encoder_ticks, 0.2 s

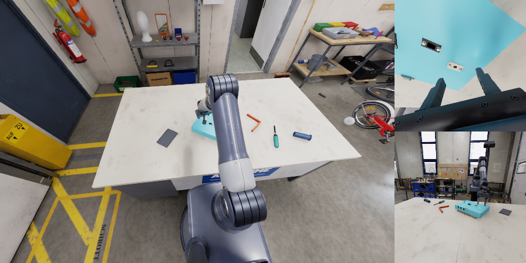R joints -5 64 71 -20 20 10, 687 28 107, 44 -8 -89, -17 97 -17, 64. Torso joints 586. Base. Head -6 54. Camera 15 146 842, 58 -6 -81, -10 -99 0
1992,2777,2859,1823,2270,2158,64,586,0,0,2048,1981,2662

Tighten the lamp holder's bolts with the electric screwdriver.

1981,2781,2859,1729,2281,2364,64,586,0,0,2048,1980,2662
